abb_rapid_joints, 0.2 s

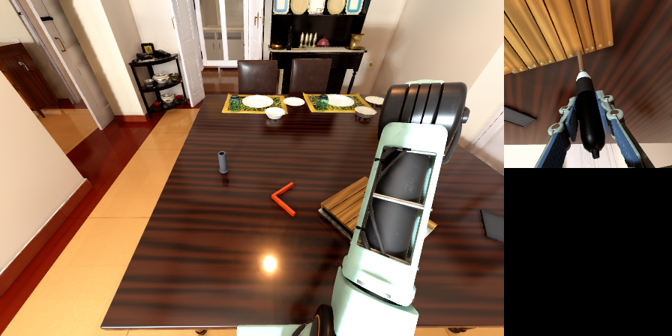R joints 23 45 -19 70 2 40 23, 607 -452 208, 26 -42 -87, 85 53 0, 29. Torso joints 303. Base. Camera 2 136 688, 76 -1 -65, -1 -100 0
MoveAbsJ [22.8,44.6,-18.8,69.8,1.9,40.1,23.5], vmax, fine, tool0;
g_MoveTo 29.0;
Set_torso [303.1];
Set_base [0.0,0.0,0.0];

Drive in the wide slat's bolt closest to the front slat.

MoveAbsJ [23.0,45.5,-18.7,70.0,2.1,39.2,23.6], vmax, fine, tool0;
g_MoveTo 0.3;
Set_base [0.0,-0.1,0.0];
